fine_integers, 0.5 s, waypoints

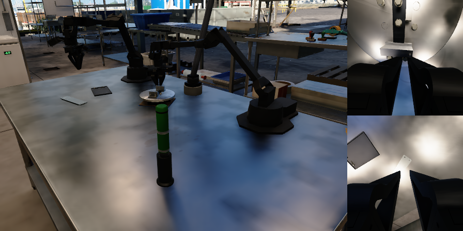R 508 -256 187, 1 0 -100, 64 76 0, 16. L 180 -65 64, -1 3 -100, 55 -83 -3, 8. Camera 915 945 438, -58 -71 -40, -77 64 -3
50775,-25570,18667,10755,29464,49,1588,18017,-6454,6352,-29823,-8973,-31,833

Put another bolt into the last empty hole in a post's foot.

50776,-25569,18667,10755,29472,39,1588,18018,-6452,6352,-29833,-8984,-22,2377
